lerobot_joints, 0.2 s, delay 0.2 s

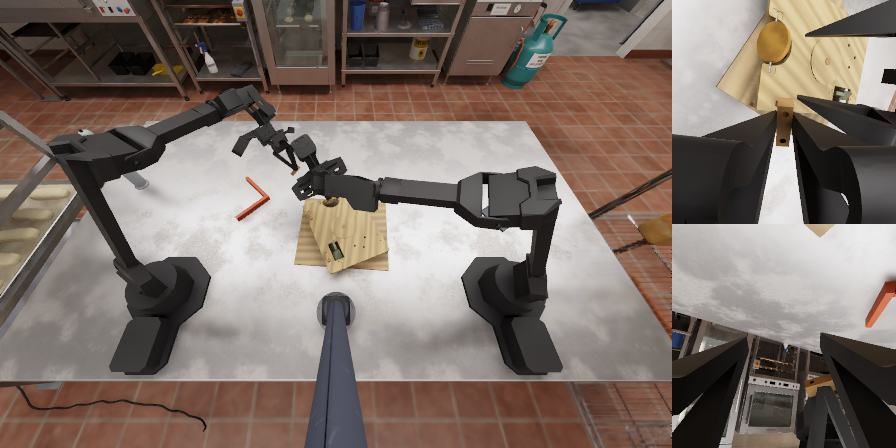R joints 71 32 71 -49 48 -122, 362 71 907, 70 32 -64, -54 82 -18, 46. L joints 32 24 76 36 87 -29, 380 125 926, -39 -46 -80, -72 -39 57, 8. Head 0 60. Camera -93 0 1412, 50 0 -87, 0 -100 0
{"right_j1.pos": 71.5, "right_j2.pos": 32.4, "right_j3.pos": 71.5, "right_j4.pos": -48.6, "right_j5.pos": 48.5, "right_j6.pos": -122.4, "right_grip.pos": 70, "left_j1.pos": 32.3, "left_j2.pos": 23.8, "left_j3.pos": 75.7, "left_j4.pos": 36.3, "left_j5.pos": 87.1, "left_j6.pos": -29.2, "left_grip.pos": 12, "pan.pos": 0.0, "tilt.pos": 59.9}

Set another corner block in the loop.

{"right_j1.pos": 68.3, "right_j2.pos": 31.5, "right_j3.pos": 70.8, "right_j4.pos": -36.8, "right_j5.pos": 51.2, "right_j6.pos": -119.3, "right_grip.pos": 70, "left_j1.pos": 30.8, "left_j2.pos": 27.9, "left_j3.pos": 77.2, "left_j4.pos": 49.0, "left_j5.pos": 88.7, "left_j6.pos": -29.7, "left_grip.pos": 0, "pan.pos": 0.0, "tilt.pos": 59.9}
